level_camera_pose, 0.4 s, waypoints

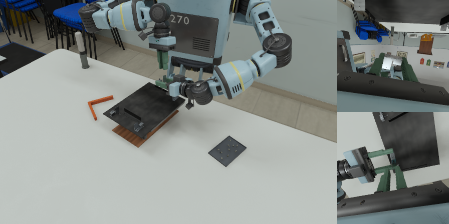R -7 543 889, 7 96 -28, -71 24 66, 14. L -8 603 862, -71 24 66, -70 -16 -69, 42. Base. Camera 826, 2 67 74, 100 -3 0
R498636472507596472429524566014 L498651465429524566430484431042 B500500500

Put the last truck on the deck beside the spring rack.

R499645469508595470431527567014 L498651466429524566430484431032
